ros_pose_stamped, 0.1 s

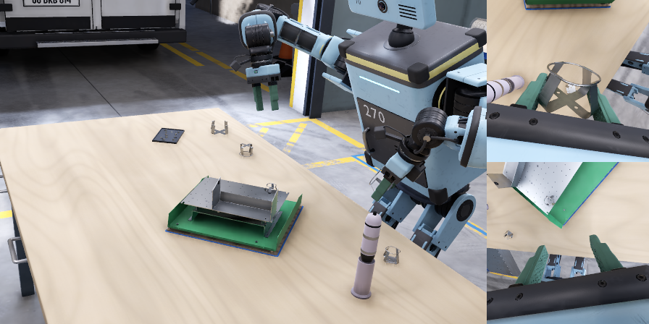R 403 -197 1054, -6 30 -95, 11 -95 -30, 66. L 339 275 983, 6 -43 -90, -91 -39 13, 64. Base. Camera 1233 1178 1546, -45 -81 -39, -89 46 6
right_pose: {position: {x: 0.4032, y: -0.1967, z: 1.0539}, orientation: {x: -0.986, y: -0.059, z: 0.023, w: 0.152}}
right_gripper: {position: 0.0663}
left_pose: {position: {x: 0.3390, y: 0.2751, z: 0.9834}, orientation: {x: 0.821, y: -0.526, z: 0.144, w: 0.172}}
left_gripper: {position: 0.0637}
base: {forward: 0.0000, left: 0.0000, turn_left: 0.000}

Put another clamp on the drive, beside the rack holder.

right_pose: {position: {x: 0.4141, y: -0.1434, z: 1.0662}, orientation: {x: -0.976, y: 0.035, z: 0.051, w: 0.210}}
left_pose: {position: {x: 0.3540, y: 0.2291, z: 0.9994}, orientation: {x: 0.800, y: -0.541, z: 0.174, w: 0.193}}
left_gripper: {position: 0.0578}
base: {forward: -0.0002, left: -0.0001, turn_left: 0.000}
